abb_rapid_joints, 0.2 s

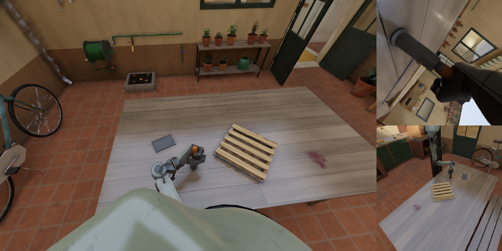R joints -80 -4 103 -86 -91 -10, 387 261 160, 67 -74 -4, 74 67 -4, 0, tips 44 75 124, 27 48 79, 7 47 79, -13 44 72. Torso joints 629. Base. Head 50 50. Camera 80 59 845, 41 49 -77, 76 -64 0
MoveAbsJ [-79.9,-3.8,103.3,-86.4,-91.1,-9.9], vmax, fine, tool0;
g_MoveTo 0.0;
Set_thumb [43.8,75.2,123.7];
Set_index [26.9,48.0,79.1];
Set_middle [7.1,47.0,78.5];
Set_ring [-12.9,44.5,71.8];
Set_torso [628.9];
Set_base [0.0,0.0,0.0];
Set_head [49.9,50.0];

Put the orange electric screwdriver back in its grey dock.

MoveAbsJ [-79.9,-3.8,103.6,-86.2,-91.2,-9.9], vmax, fine, tool0;
Set_thumb [34.8,25.2,150.7];
Set_index [27.9,69.0,143.1];
Set_middle [6.1,67.0,131.5];
Set_ring [-13.9,48.5,112.9];
Set_base [0.0,-0.1,0.0];
Set_head [49.7,50.0];
